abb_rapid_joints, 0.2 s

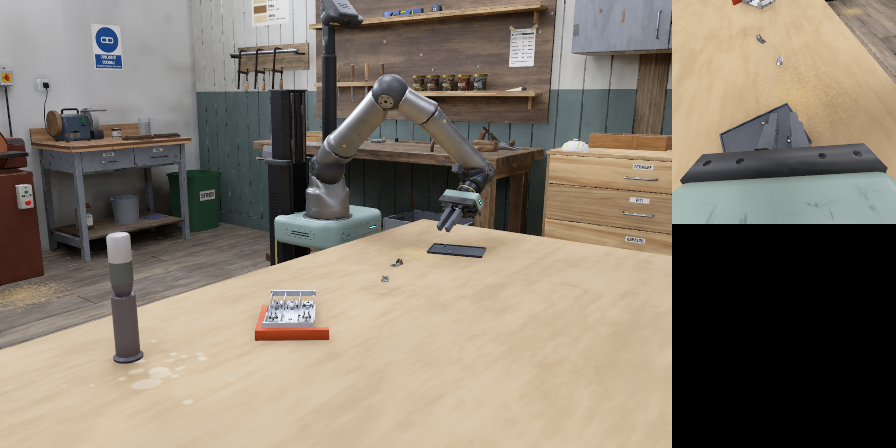R joints 20 47 46 108 -72 95 -22, 499 -55 65, -10 -80 -59, -99 12 0, 15. Torso joints 399. Base. Camera 1247 -1518 430, -60 77 -22, 79 61 0
MoveAbsJ [20.4,47.2,46.3,108.1,-72.1,94.9,-21.6], vmax, fine, tool0;
g_MoveTo 15.5;
Set_torso [399.1];
Set_base [0.0,0.0,0.0];

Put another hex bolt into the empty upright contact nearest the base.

MoveAbsJ [13.4,49.8,42.8,108.3,-74.5,98.8,-18.9], vmax, fine, tool0;
Set_base [0.0,0.1,0.0];
